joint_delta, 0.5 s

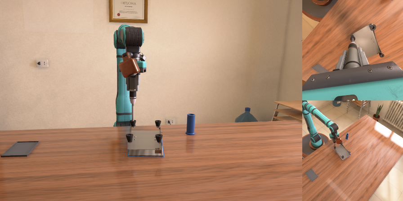R joints 26 -12 107 0 84 26, 488 -205 240, 0 0 -100, 79 61 0, 30. Base. Camera 1427 -802 418, -78 58 -21, 59 80 2

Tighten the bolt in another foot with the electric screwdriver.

R500500503499496501490 B500500500
